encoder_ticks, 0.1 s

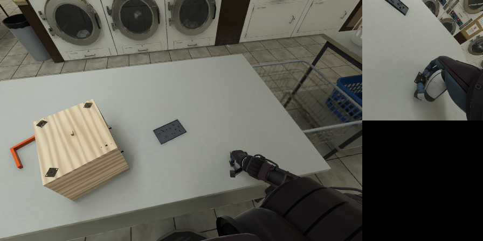R joints -25 50 -12 93 7 -30 59, 313 -393 0, 0 0 -100, 95 -32 0, 12, tips 14 22 91, 14 57 91, 6 36 63, -8 34 56, -18 33 50. Torso joints 780. Base. Head -26 51. Camera 118 -36 735, 56 -27 -78, -44 -90 0
1759,2616,1914,3101,2124,1709,2715,12,14,22,91,14,57,91,6,36,63,-8,34,56,-18,33,50,780,0,0,2048,1754,2633

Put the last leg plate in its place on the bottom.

1762,2613,1912,3094,2123,1713,2713,12,14,22,90,14,57,91,6,36,63,-8,34,56,-18,33,51,780,0,0,2048,1756,2633
